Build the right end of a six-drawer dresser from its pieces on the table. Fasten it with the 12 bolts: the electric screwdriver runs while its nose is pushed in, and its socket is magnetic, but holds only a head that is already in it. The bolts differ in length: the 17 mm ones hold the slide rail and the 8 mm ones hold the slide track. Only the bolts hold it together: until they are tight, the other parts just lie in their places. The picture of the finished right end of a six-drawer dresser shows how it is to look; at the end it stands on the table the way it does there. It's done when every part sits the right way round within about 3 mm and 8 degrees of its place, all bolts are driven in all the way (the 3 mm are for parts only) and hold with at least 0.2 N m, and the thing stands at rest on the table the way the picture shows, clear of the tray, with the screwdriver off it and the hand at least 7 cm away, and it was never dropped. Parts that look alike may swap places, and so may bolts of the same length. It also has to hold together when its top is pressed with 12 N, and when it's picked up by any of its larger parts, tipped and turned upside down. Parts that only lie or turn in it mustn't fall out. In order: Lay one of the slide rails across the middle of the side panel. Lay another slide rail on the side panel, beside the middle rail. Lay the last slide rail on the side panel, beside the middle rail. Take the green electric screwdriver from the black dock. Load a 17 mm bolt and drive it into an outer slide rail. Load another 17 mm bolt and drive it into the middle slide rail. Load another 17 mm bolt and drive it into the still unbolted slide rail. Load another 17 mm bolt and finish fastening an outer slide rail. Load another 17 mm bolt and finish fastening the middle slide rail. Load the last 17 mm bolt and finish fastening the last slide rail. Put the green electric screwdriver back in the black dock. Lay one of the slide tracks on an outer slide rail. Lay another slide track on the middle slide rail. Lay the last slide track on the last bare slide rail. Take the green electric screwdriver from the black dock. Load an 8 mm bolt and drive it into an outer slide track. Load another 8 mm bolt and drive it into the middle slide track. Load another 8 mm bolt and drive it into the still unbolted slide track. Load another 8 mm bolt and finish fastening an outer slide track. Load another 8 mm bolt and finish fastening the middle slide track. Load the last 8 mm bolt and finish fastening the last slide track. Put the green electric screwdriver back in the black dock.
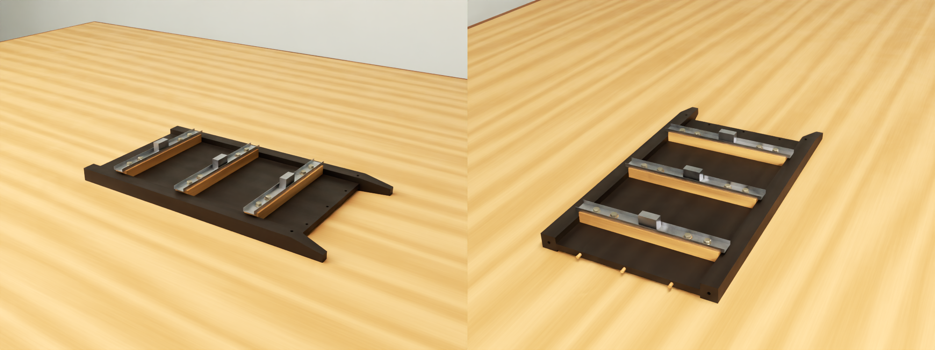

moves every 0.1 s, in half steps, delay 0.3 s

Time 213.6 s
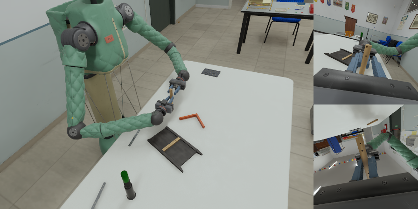C541 R508714515547500588412499547015e356725462 L509706516454501411411500546036e512706689

R469532421446504545500 L529514586519502479500
R465534412441506548500 L520526595531504467500e544392577
R463536413441508548500 L515532601539504459500
R464532415440510547500 L513536605542506456500
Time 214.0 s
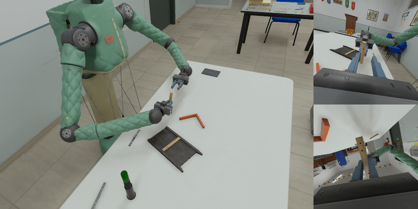C541 R505718505544530584413492549015e355713447 L516707531454507411411502546032e512700701

R463530413439512545500 L512536608544508455500
R464526415438514544500 L514532607543512458500
R466524413438516541500 L518532609545514460500
R470524415441516538500 L520534607545514460500e508432531
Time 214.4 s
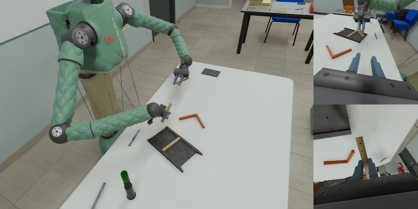C541 R498726487531574559420486559015e357691427 L519714552458543420415514551032e520676718

R473524423447514532500 L520534607546514461500
R477530435455510526500 L522532611549518462500
R483536457470506517500 L522530611548518464500
R491544477486504511500 L523528615551520465500
